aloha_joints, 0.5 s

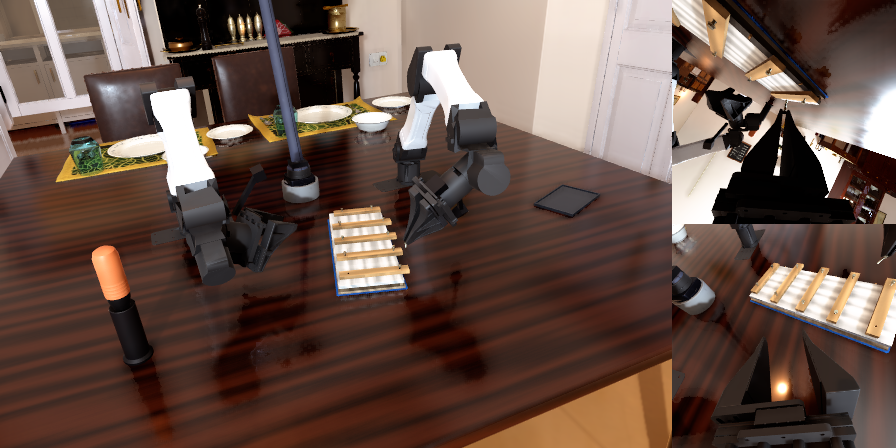R joints 2 28 106 75 35 58, 327 -129 99, -31 81 -49, 94 34 -3, 45. L joints 14 38 74 58 36 -52, 460 81 71, -9 -81 -58, 93 14 -35, 6. Camera 1188 -324 542, -84 29 -46, 36 93 -7
[0.242, 0.662, 1.300, 1.006, 0.634, -0.912, 0.08, 0.037, 0.491, 1.854, 1.307, 0.602, 1.006, 0.60]

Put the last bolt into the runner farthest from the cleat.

[0.422, 0.798, 1.103, 0.984, 0.546, -1.197, 0.00, 0.037, 0.491, 1.854, 1.307, 0.602, 1.006, 0.60]
